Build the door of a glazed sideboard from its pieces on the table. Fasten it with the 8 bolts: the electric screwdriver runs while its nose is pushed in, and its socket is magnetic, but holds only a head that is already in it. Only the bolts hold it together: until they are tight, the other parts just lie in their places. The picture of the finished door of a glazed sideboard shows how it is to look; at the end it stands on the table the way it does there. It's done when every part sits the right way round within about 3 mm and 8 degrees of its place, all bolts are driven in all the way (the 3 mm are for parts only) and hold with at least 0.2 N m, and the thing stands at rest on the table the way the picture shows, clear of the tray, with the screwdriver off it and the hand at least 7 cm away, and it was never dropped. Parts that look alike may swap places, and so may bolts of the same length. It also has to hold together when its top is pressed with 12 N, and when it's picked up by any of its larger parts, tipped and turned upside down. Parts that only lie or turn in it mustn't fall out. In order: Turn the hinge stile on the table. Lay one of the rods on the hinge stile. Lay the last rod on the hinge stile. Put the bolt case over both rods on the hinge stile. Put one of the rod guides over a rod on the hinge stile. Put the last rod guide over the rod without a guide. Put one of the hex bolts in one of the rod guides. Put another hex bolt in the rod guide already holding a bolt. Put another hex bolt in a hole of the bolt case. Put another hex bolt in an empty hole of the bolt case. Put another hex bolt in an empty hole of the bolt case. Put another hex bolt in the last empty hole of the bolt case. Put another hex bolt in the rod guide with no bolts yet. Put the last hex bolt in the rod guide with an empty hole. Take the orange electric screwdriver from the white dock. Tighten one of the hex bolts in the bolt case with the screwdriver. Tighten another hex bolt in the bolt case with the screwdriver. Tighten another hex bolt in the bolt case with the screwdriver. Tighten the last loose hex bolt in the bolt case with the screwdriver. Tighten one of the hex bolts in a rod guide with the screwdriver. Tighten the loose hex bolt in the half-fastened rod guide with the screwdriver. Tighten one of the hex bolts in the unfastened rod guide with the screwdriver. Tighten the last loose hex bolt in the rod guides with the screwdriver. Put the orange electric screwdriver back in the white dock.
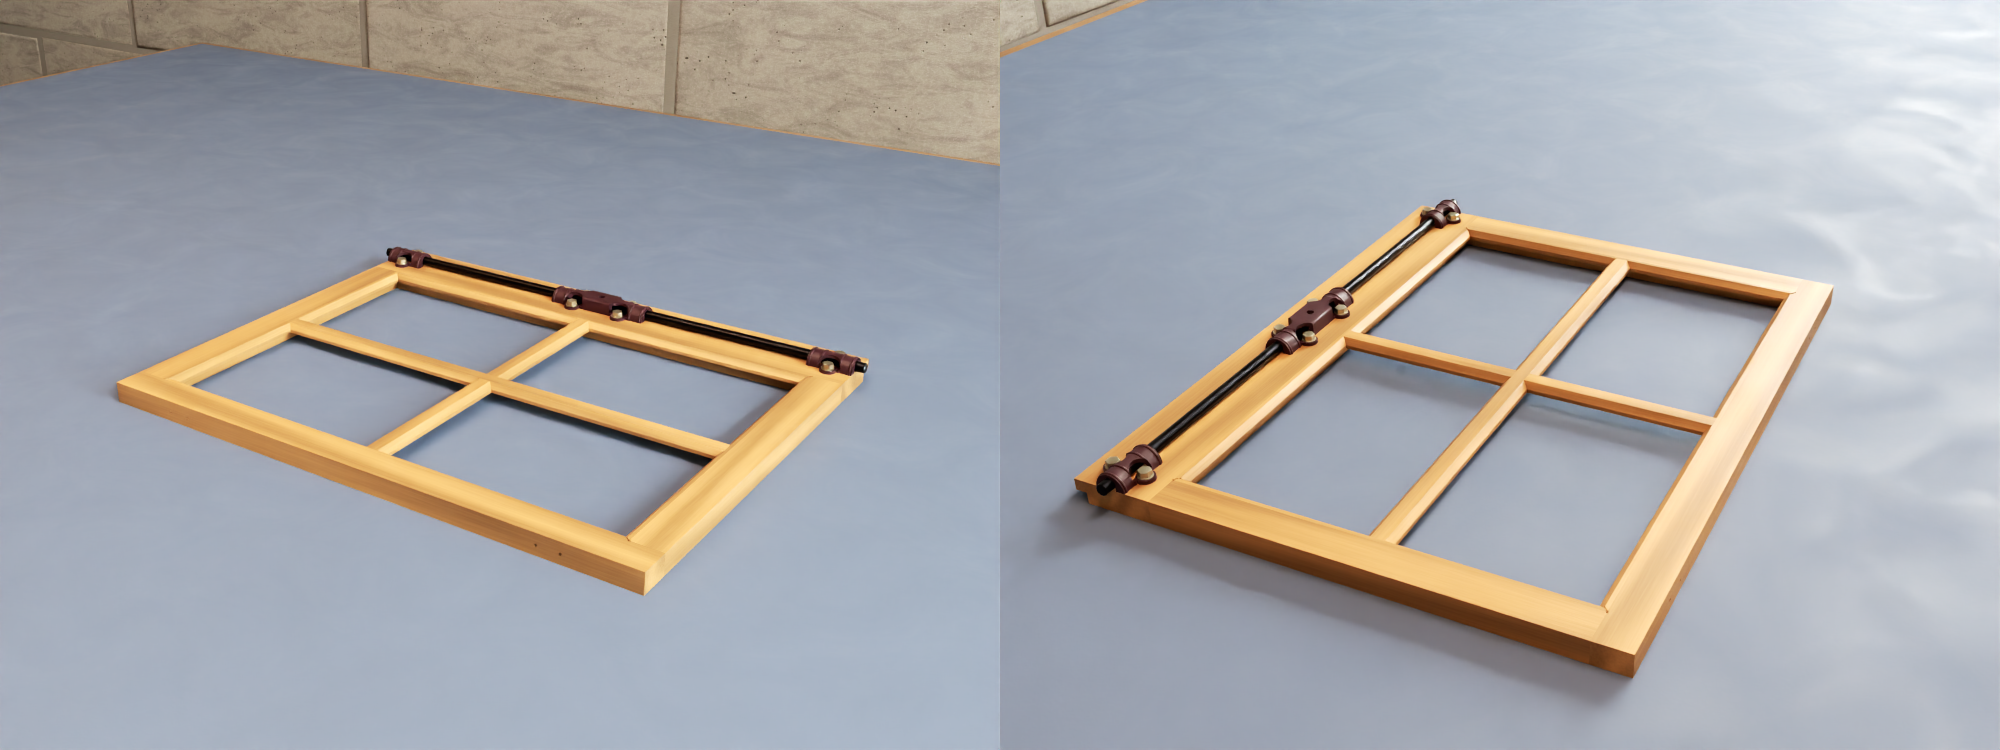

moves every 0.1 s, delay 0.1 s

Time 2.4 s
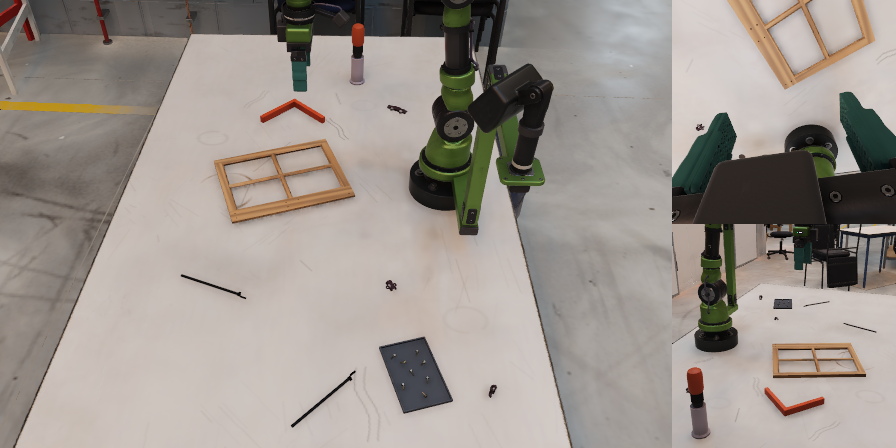C544 R478679550500600500504500600094e555630553

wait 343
R500497500500500500460
R501491500500500500460
R498492501500499500460
R491504504500497500460
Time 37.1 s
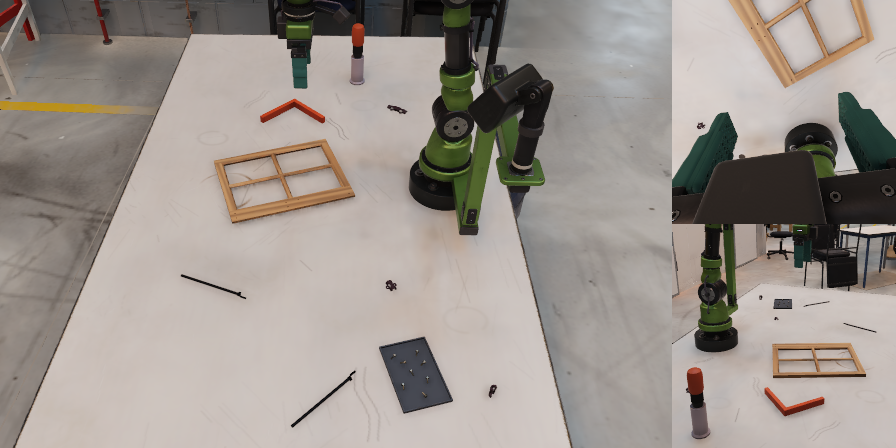C544 R478676550500600500503500600078e555630553

R486522508500495500460
R484537510500494500471
R483546510500494500500
R482547509500494500500
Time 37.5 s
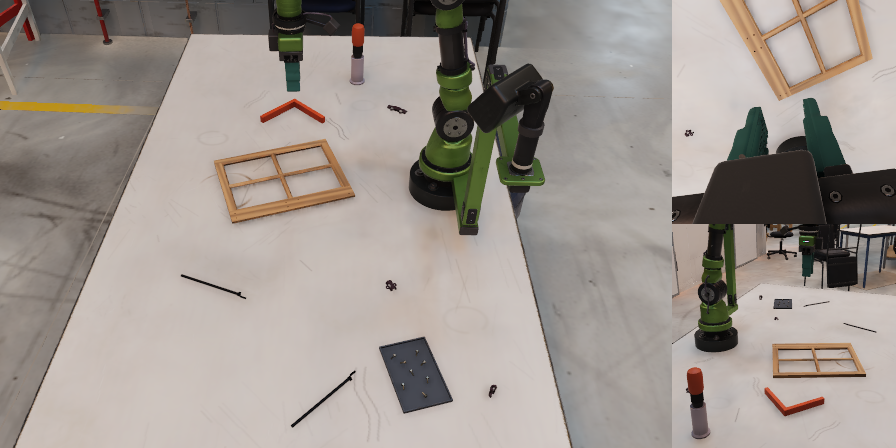C544 R471690554500600500495500600034e548631554

R483547508500493500500
R485546507500493501500
R486547506500493501500
R485548507500493500500
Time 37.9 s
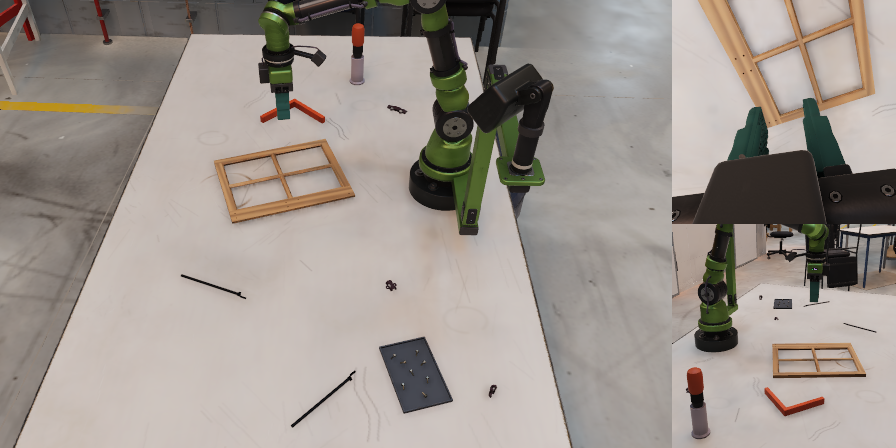C544 R464711557500600500485500599034e539633554

R484549507500493500500
R483548507500493501500
R484547507500494501500
R486546506500495501500
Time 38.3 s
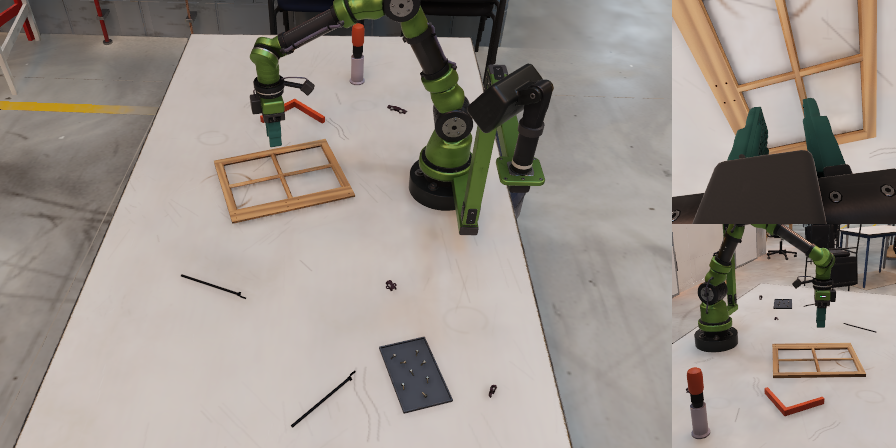C544 R457732560500600500475501597034e525639556

R489543505500496501500
R492536503500497500500
R495528501500498500500
R497519501
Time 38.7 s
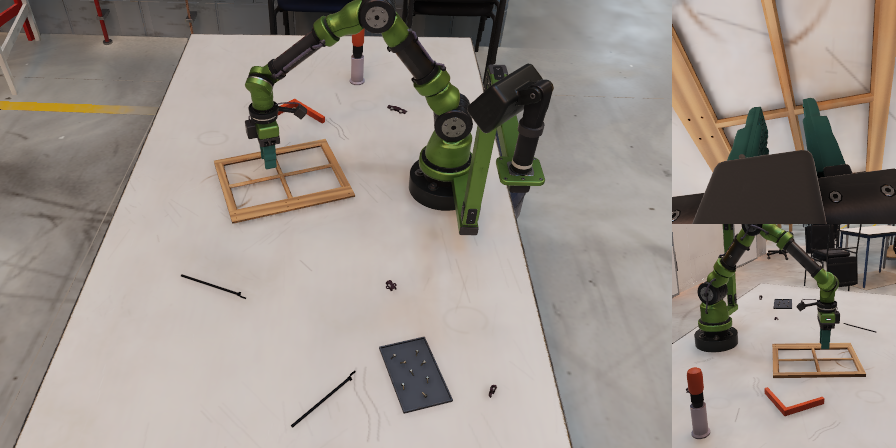C544 R453748562500600499470501596034e516645557

R499511501
R499505500
hold
hold
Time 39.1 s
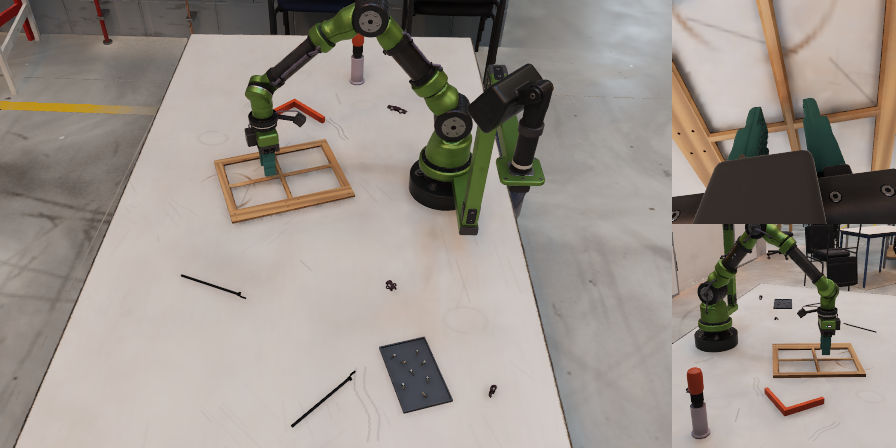C544 R453752562500600500470500596034e514647558

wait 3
R500504500
R500509501
R501515501
R502519500
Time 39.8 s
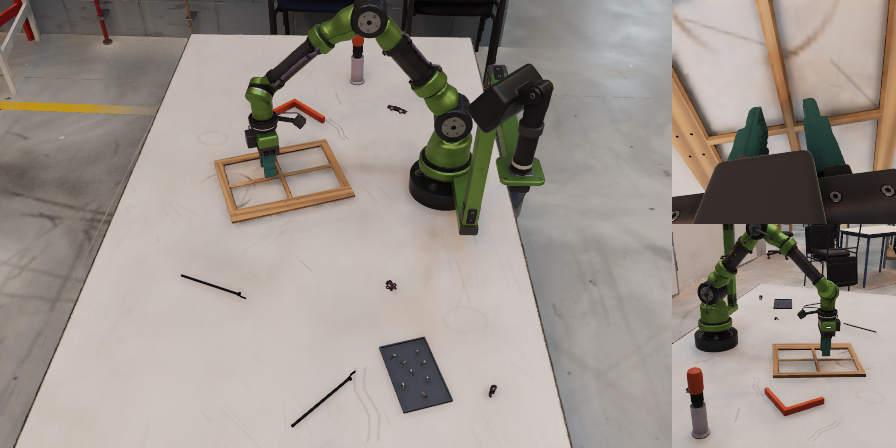C544 R453754562500600500470500596034e512648558

R501517500
R500511500
R499506500
hold
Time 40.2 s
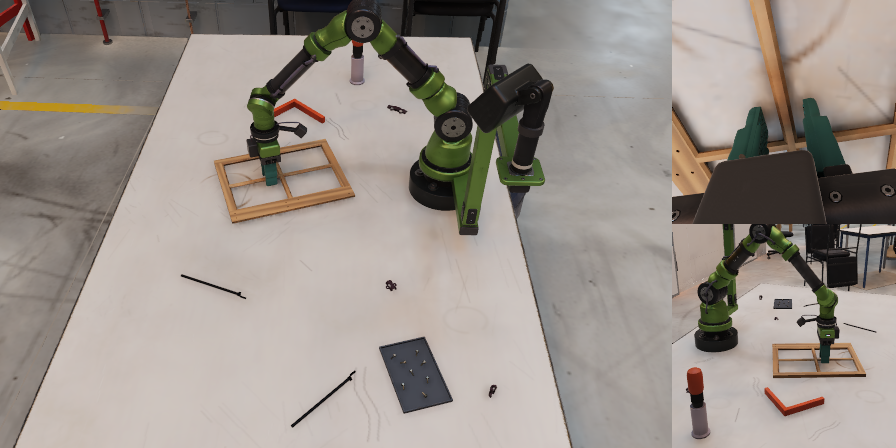C544 R453760562500600500470501596034e510650558

hold
R500500500500499500466
hold
hold
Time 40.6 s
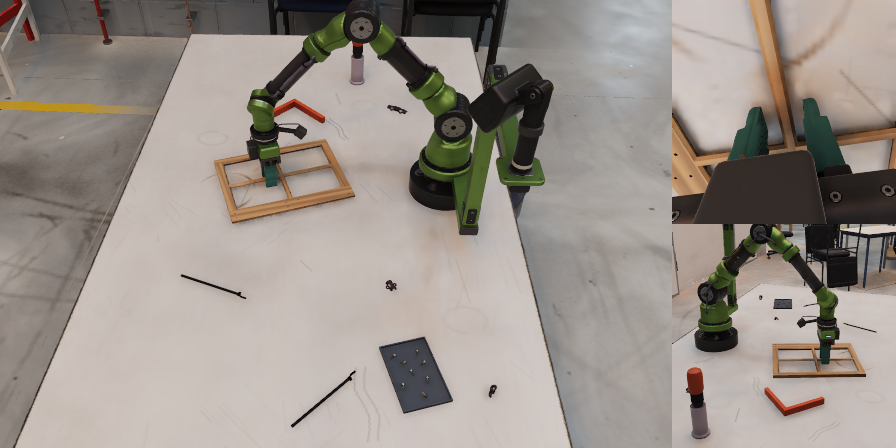C544 R453761562500600499470500595034e510650558

hold
hold
hold
hold
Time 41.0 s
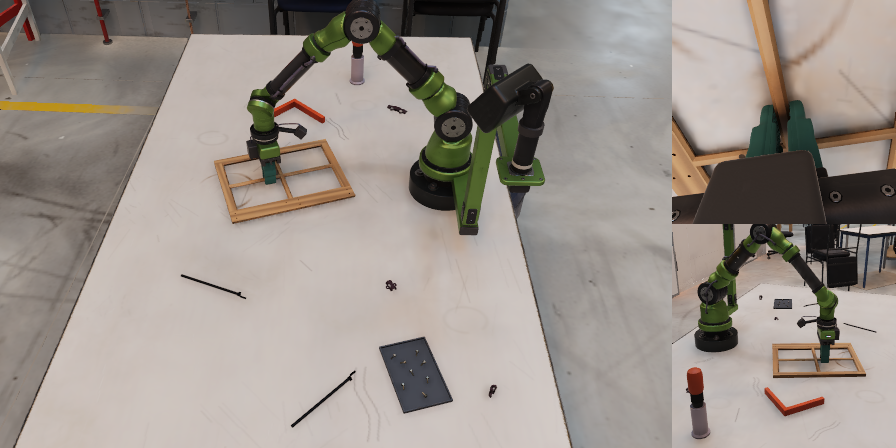C544 R453761562500600500470500595012e510650558

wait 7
R501500500500502500500
R502500501500506500500
R503500501500511500500
R504500501500515500500
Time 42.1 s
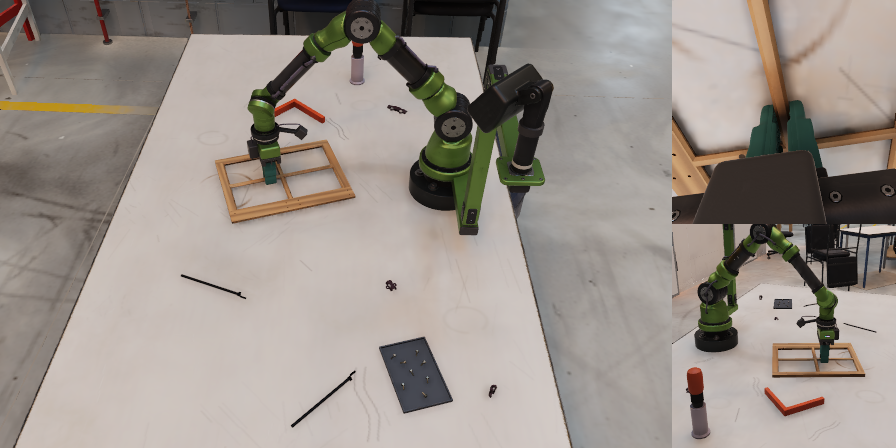C544 R454761562500600500475500597012e510650558

R505500501500518500500
R506500501500518500500
R506500501500518500500
R506500500500518500500
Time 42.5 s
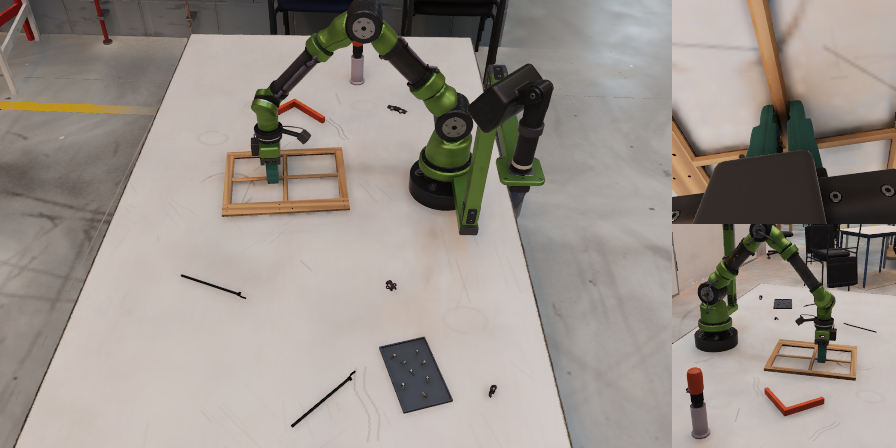C544 R456761563500600500500500600012e511649556

R506500500500518500500
R506500501500519499500
R506499501500519499500
R506500501500517500500
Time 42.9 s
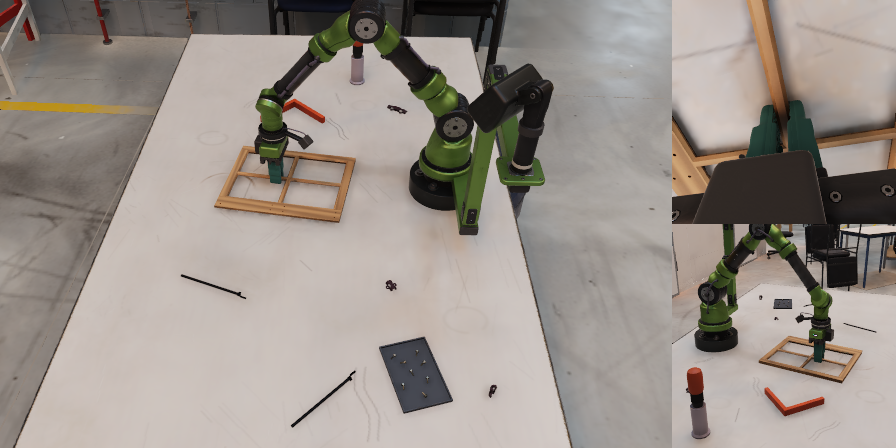C544 R458761563500600500527500596012e513648554

R504500501500514500500
R503500501500511500500
R502500501500507500500
R501500500500503500500
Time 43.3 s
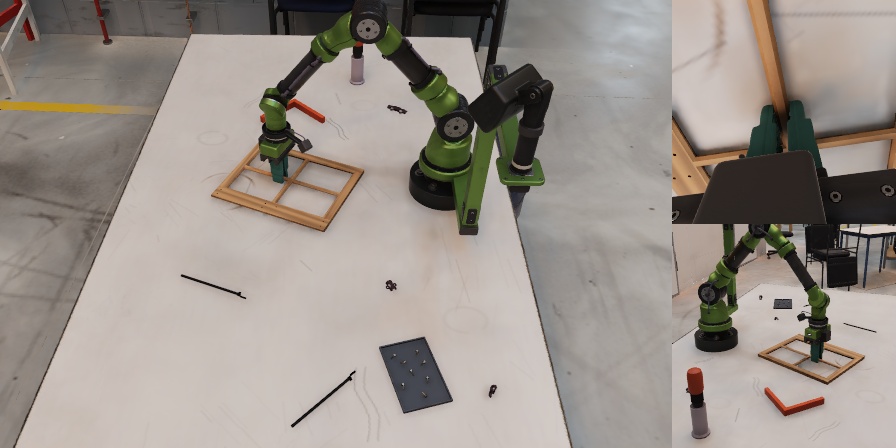C544 R460761563499600500545501589012e513647553

hold
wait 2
R500500500500500500518
hold
hold
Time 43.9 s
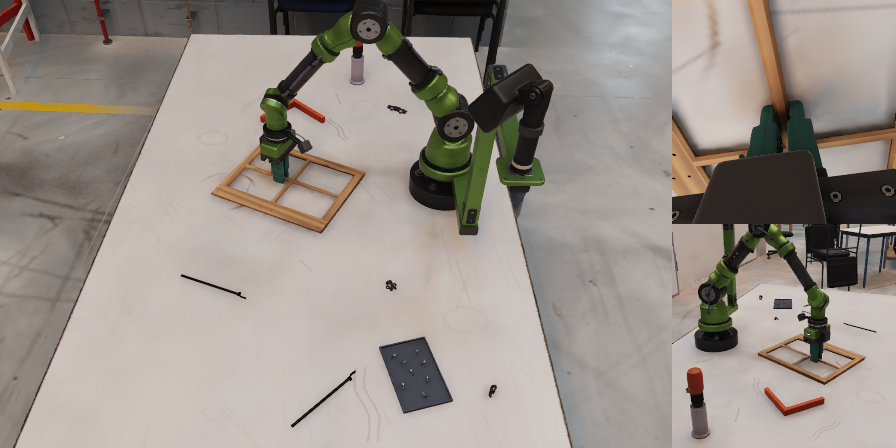C544 R460761563499600500546500589012e513647552

hold
hold
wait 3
R500499500
R500495500
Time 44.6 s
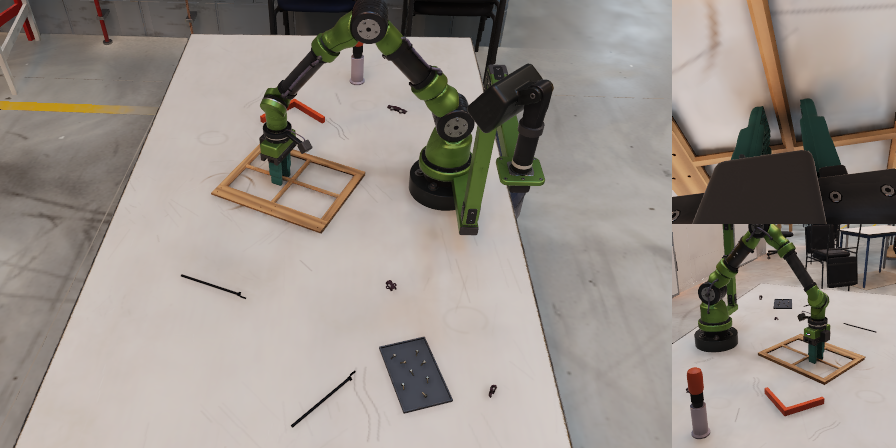C544 R460761563499600500546500589030e513647552

R500491499
R499486499
R499482499
R500484500
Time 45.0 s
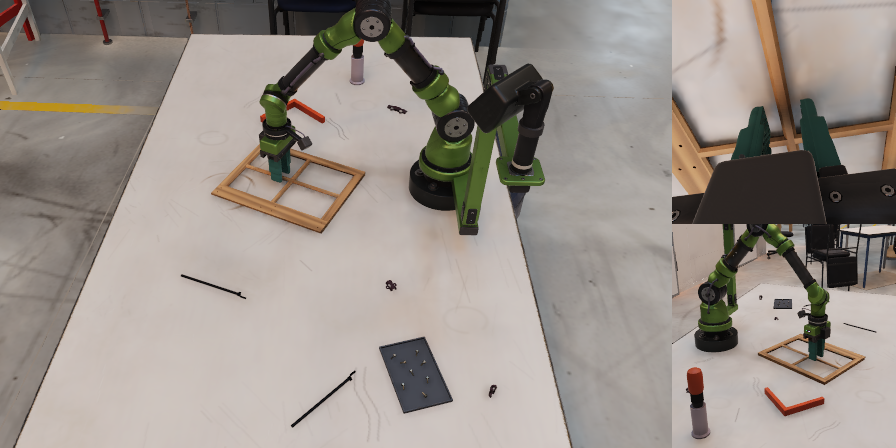C544 R460756563499600500546500589030e516645552

R501489501
R501495501
hold
R500500500
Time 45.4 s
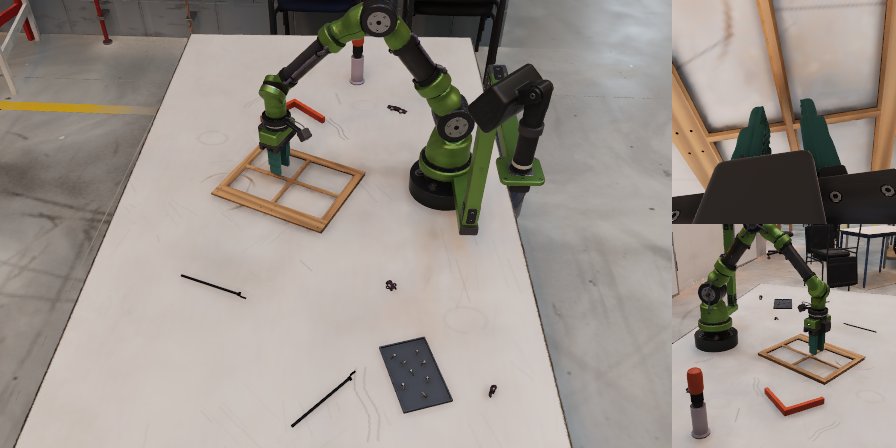C544 R460752563499600500546500589030e518643552

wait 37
R500499500500500500520
R500494500
R499487499
R497481490500496500500
R494477480501491501500
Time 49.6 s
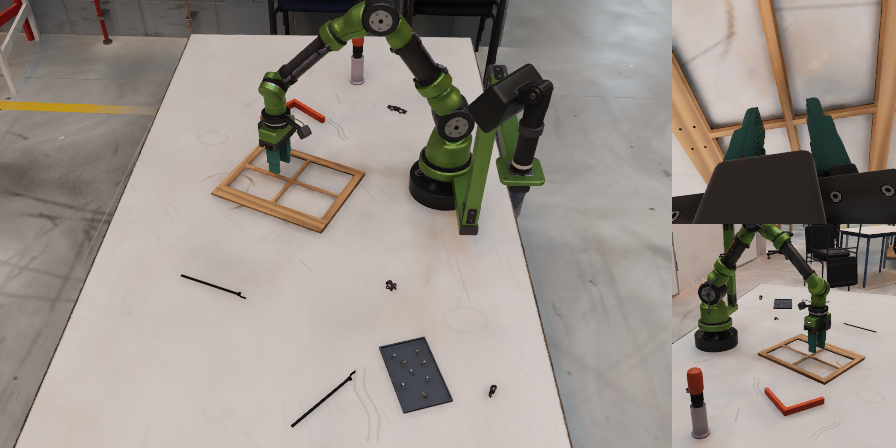C544 R460748563499600500546500589050e521642551

R488480467501485502500
R482485457501481502500
R481490452500479502500
R482494452500477503500
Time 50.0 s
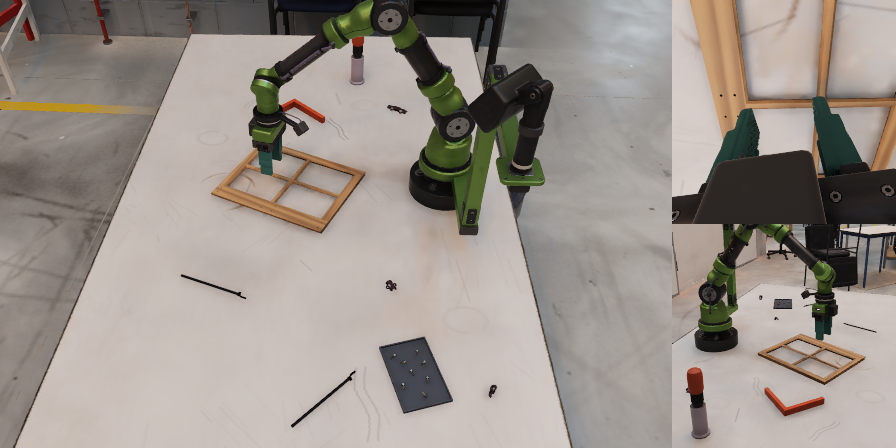C544 R454740547497600501523500597050e521641547

R483496452500475503500
R483497452500474503500
R483499451499473504500
R482502450499472504500
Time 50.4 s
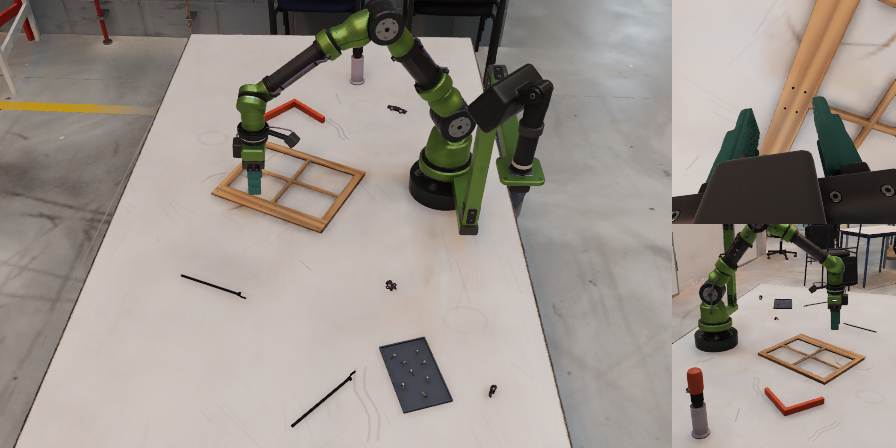C544 R447738526492600499485500599050e517645541

R481503449499472504500
R481503448498472503500
R481503448498473503500
R482505450498473503500
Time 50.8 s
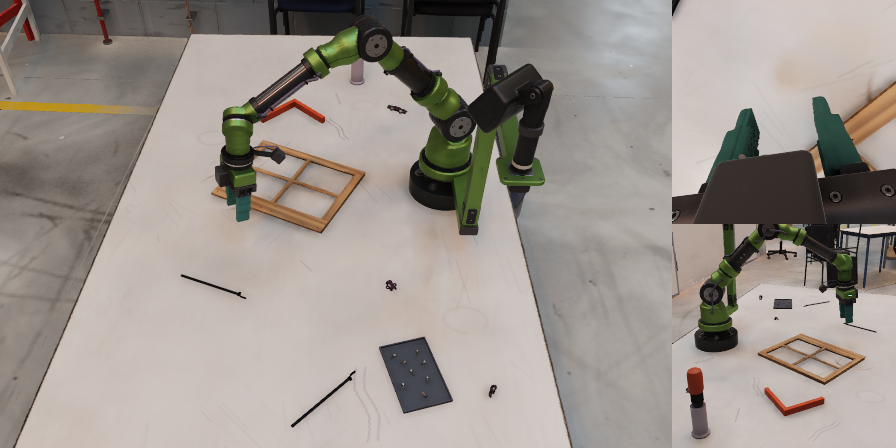C544 R438740504490599493446500584050e509654535

R483507451497475503500
R483508453497477503500
R483509454497478502500
R484512456497481502500
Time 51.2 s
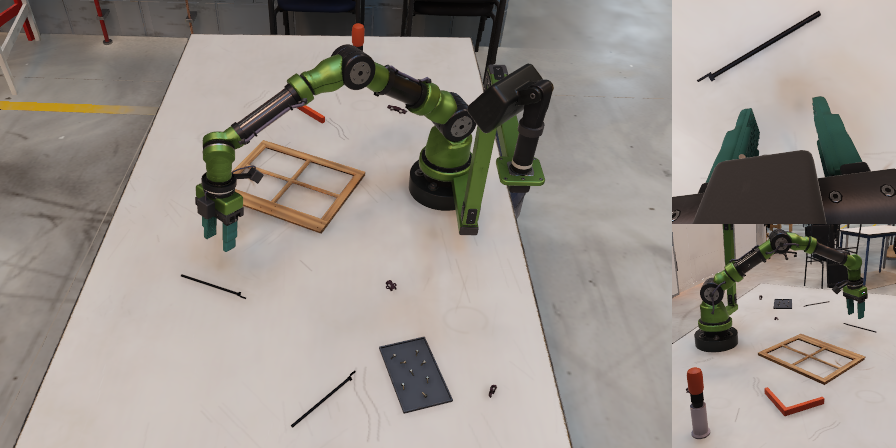C544 R431743483490598485419500558050e501668527

R487515463498485501500
R491517473499489501500
R495516485499494501500
R497513494499497501500
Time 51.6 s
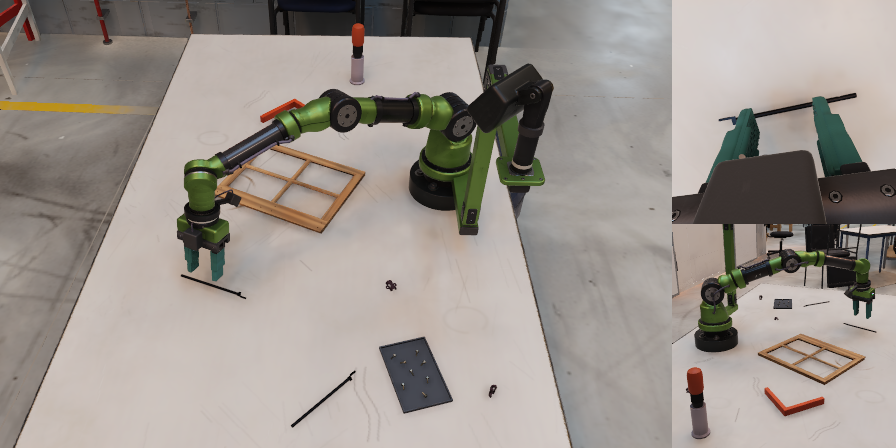C544 R426749469492598481408500540050e496685520

R498508498
hold
hold
hold
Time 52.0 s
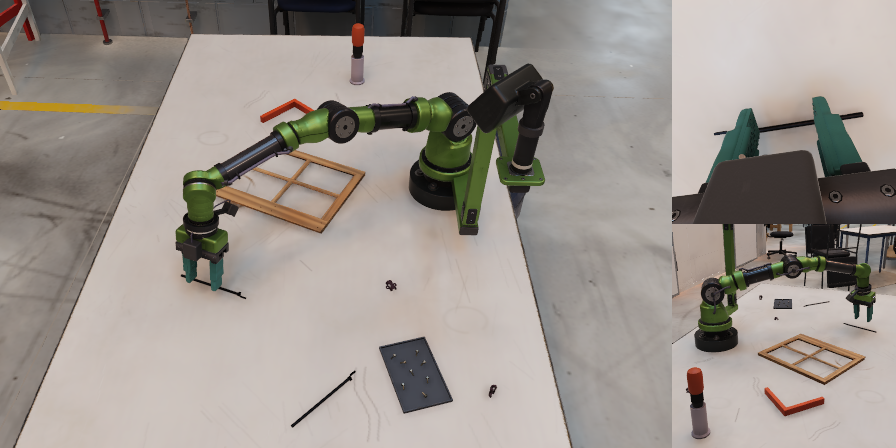C544 R426752468492598481408500539050e496686519

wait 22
R501501500
R501507501
R500513501
R501516500
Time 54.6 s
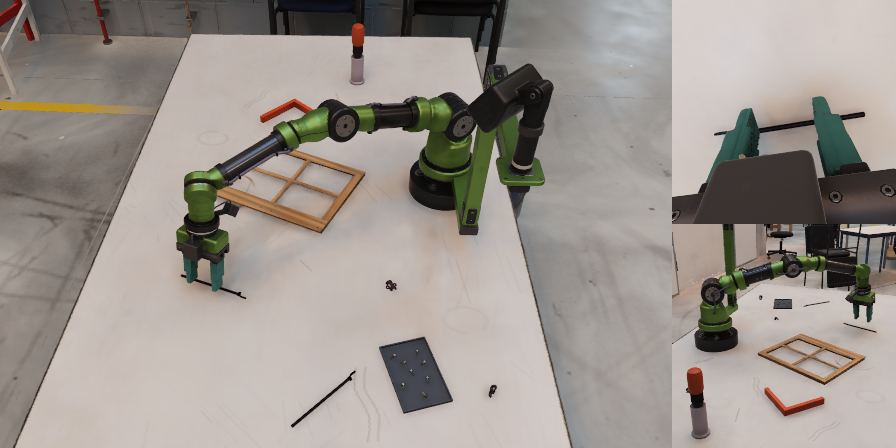C544 R426754468492598481408500539050e496687520

R501515500
R502511502
R503508505
R504503509
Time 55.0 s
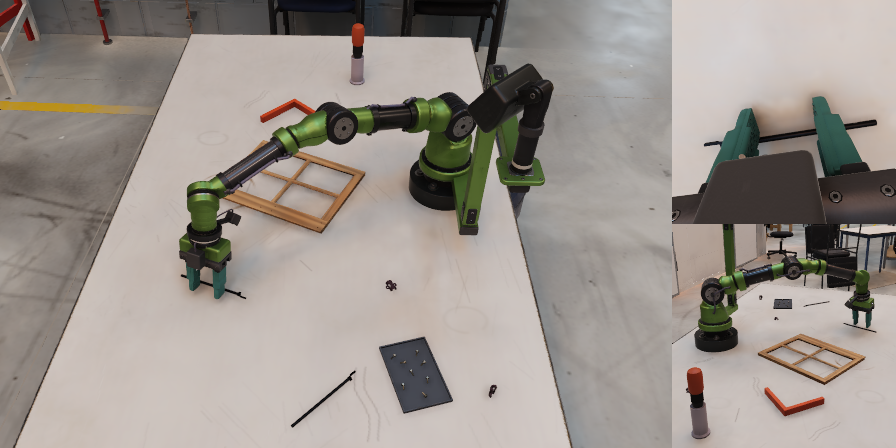C544 R427760468492598481408500539050e495686521

R506500513
R507500515
R506500515
R507500515
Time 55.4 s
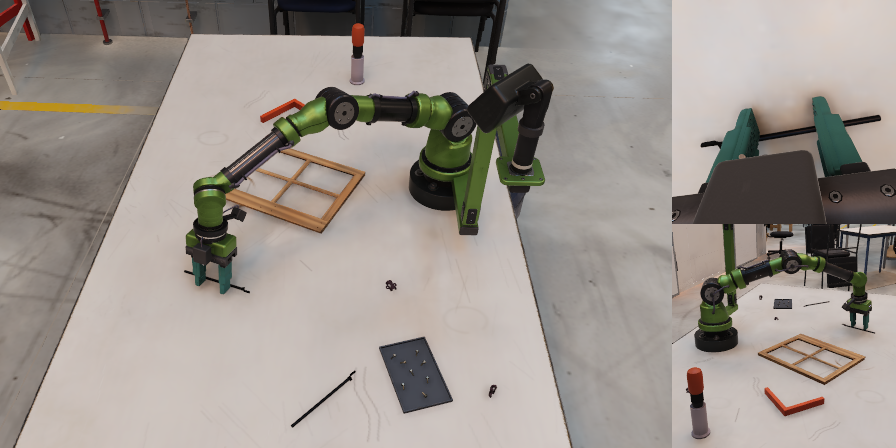C544 R429760474492598480408500539050e496678526

R507500515
R506500514
R505500515
R506500515
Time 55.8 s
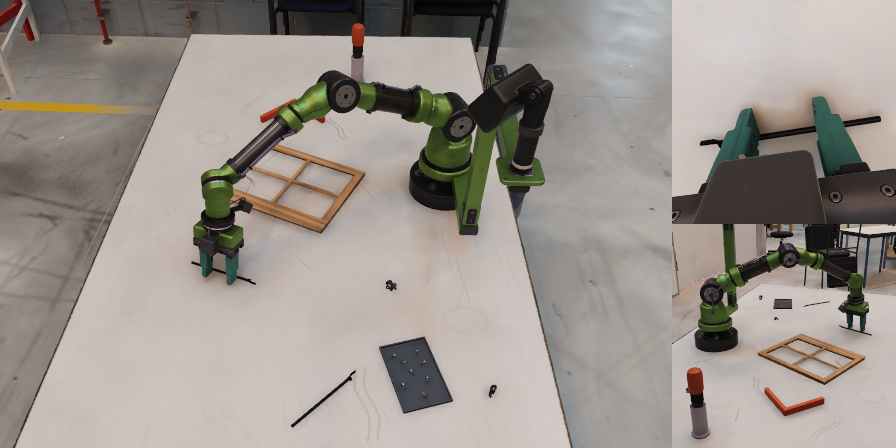C544 R432760480492598480408500539050e497672530

R505497513
R504489507
R502483501
R500483499
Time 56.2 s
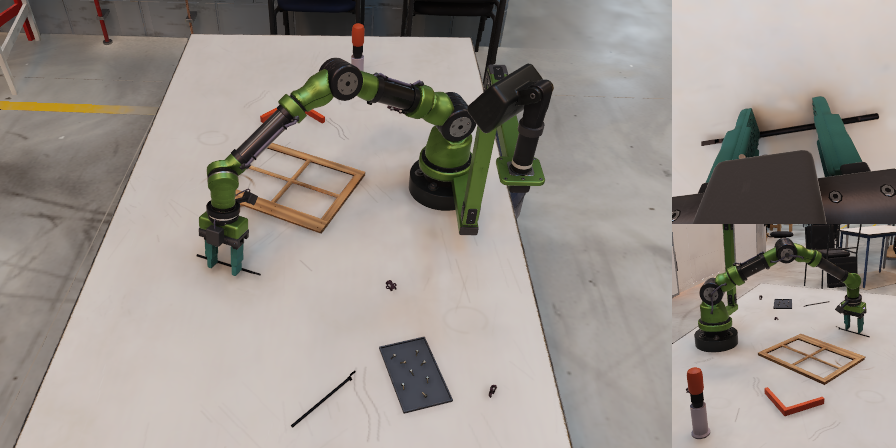C544 R434757485492598480408500539050e499668533

R500487498
hold
hold
hold
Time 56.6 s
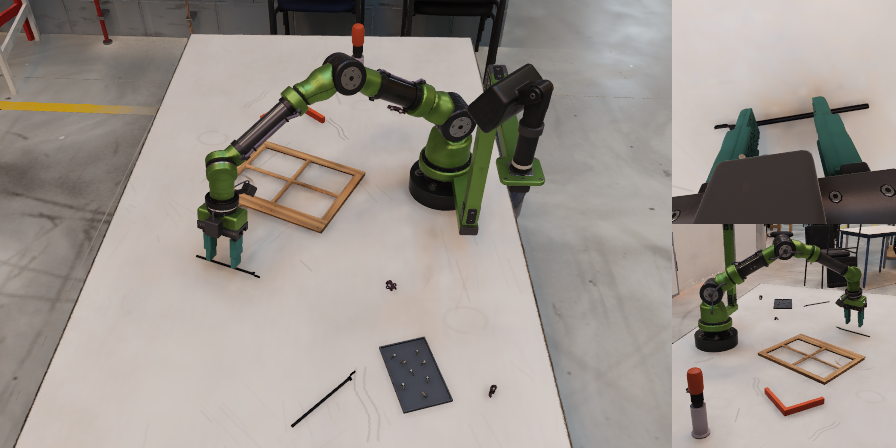C544 R434753484492598481408500539050e500667533

hold
hold
hold
hold
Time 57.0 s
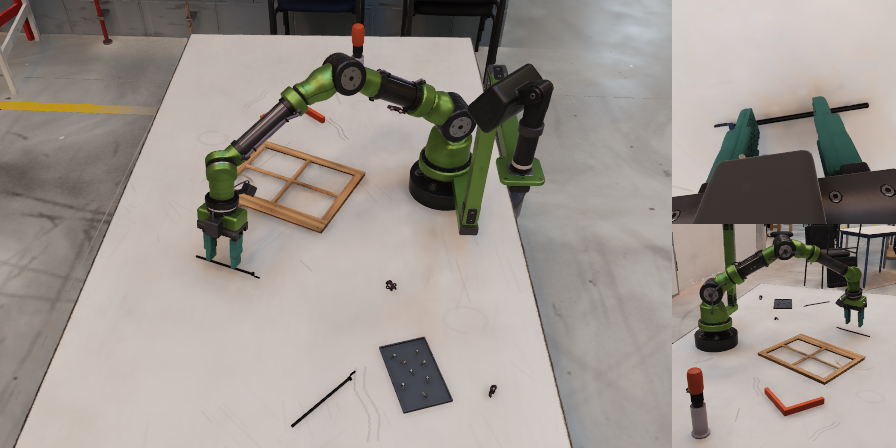C544 R434753484492598481408500539050e500667533

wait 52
R500498500500500500480
R500492500
R499487499500503500500
R500484499501512499500
R502485499503521498500
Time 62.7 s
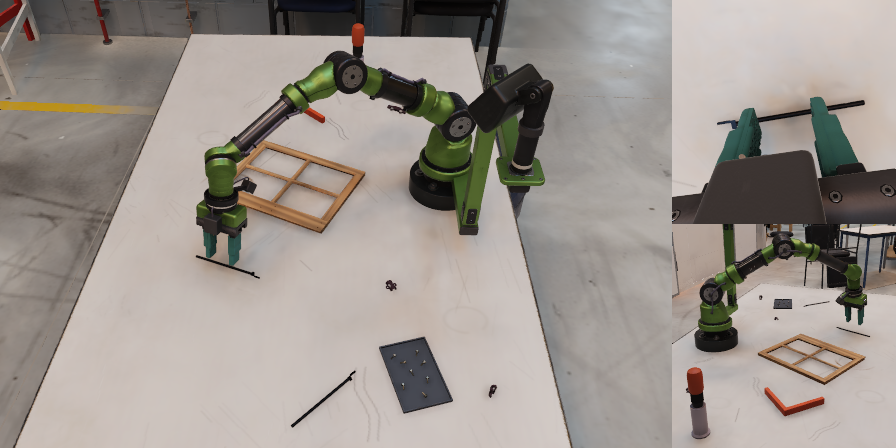C544 R434749484491598481409500542032e501665532

R503489499503528498500
R504494500503532497500
R506497502503534496500
R508500502503534496500
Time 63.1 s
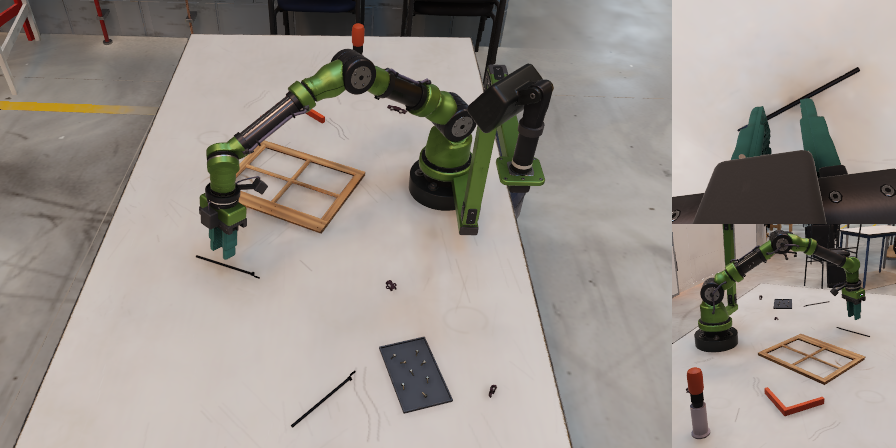C544 R435745484489599490436501576030e505662526

R509502501503534496500
R509503501502533496500
R508504501501533496500
R507506501500533496500
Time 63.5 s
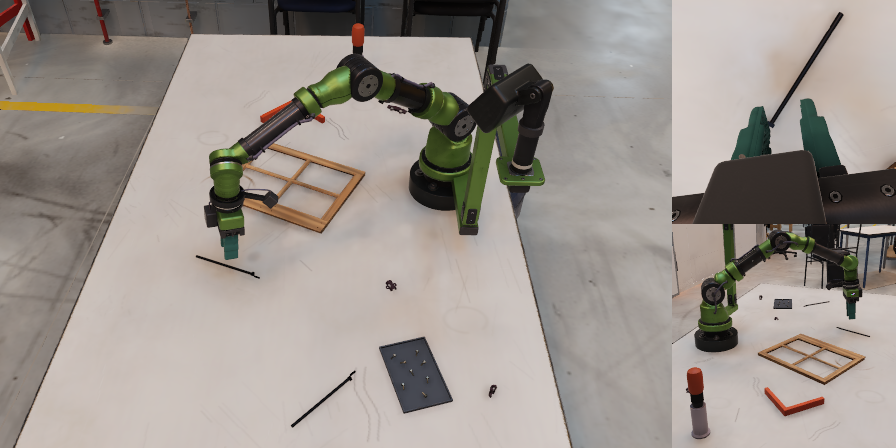C544 R439745485492600498481500598030e508663521

R505507501500532496500
R503508501500529496500
R502509500499524496500
R501510500499518497500
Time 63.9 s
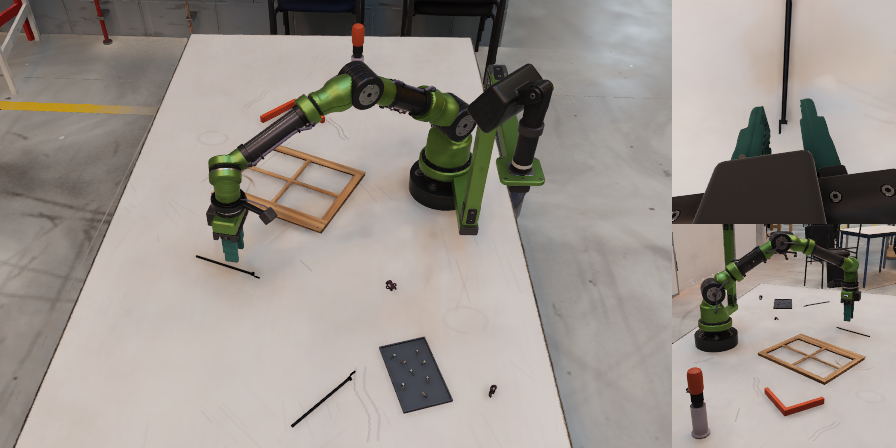C544 R441749485498600500526500596030e507666518

R501511500500510499500
R500510500500503500500
R500506501
hold
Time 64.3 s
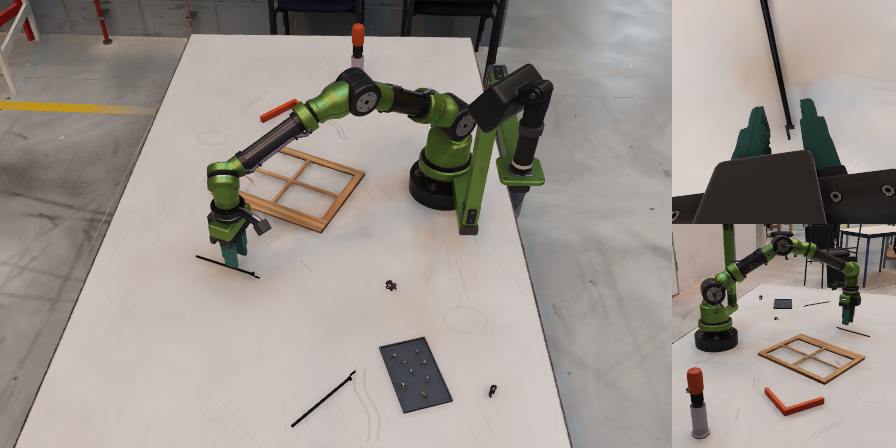C544 R441753485500600500539500592030e506668517

hold
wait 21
R500500500500500500470
R495501502
R488503504
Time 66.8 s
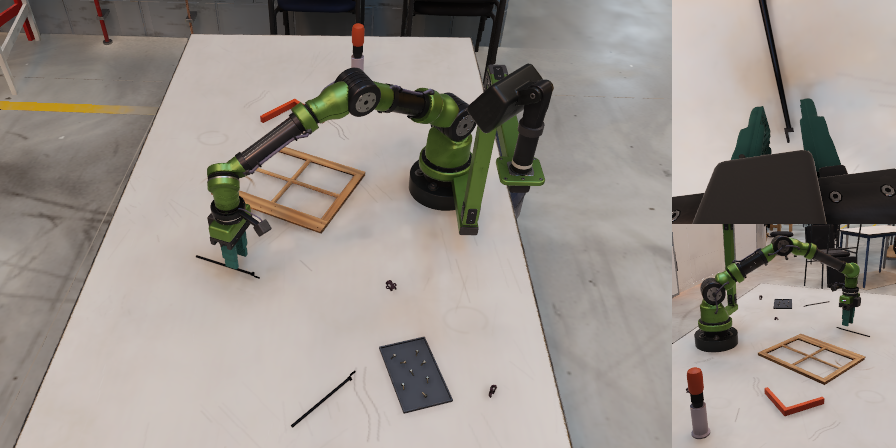C544 R441753485500600500538500592028e506668518

R481505509
R476507512
R475507512
R477506511
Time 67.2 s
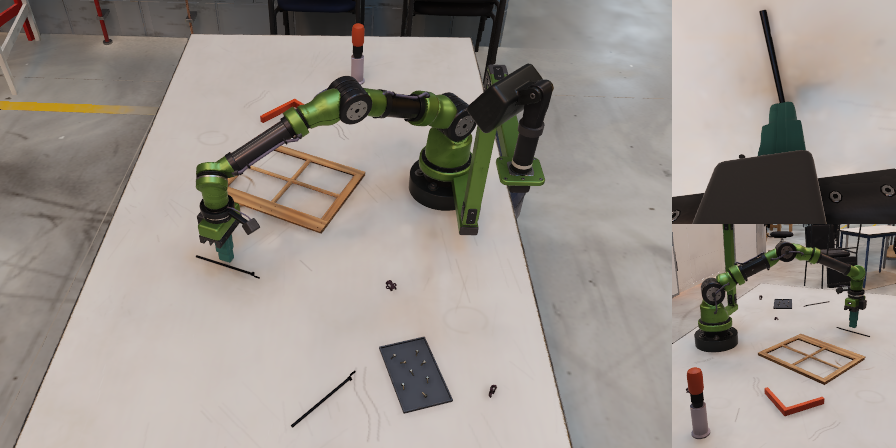C544 R432756489500600500538500592000e499677520

R484505508
R491505505
R496505502
R498505501500501500500
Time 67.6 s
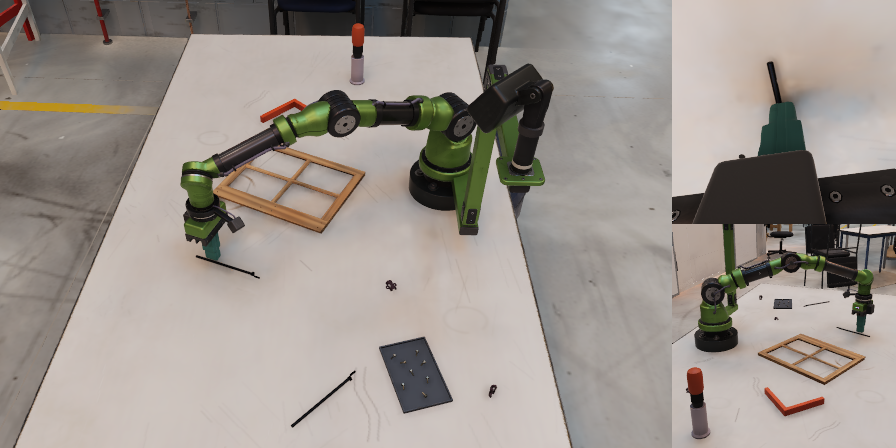C544 R426758492500600500538500592000e496683521

R500505499
R500505499
R499504498
R498502496
